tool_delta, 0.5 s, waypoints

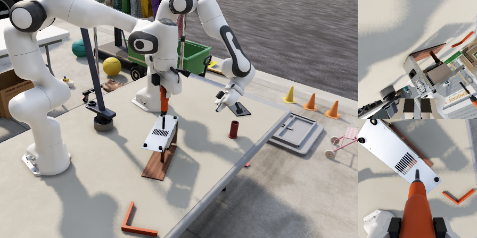R -17 623 1196, 1 100 1, 50 0 -87, 35. L 255 856 1481, -57 61 -55, 21 -54 -82, 7. Camera 1012, 3 53 85, 100 -6 0

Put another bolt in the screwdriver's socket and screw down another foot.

R411520504499500534465 L535455455518515536502
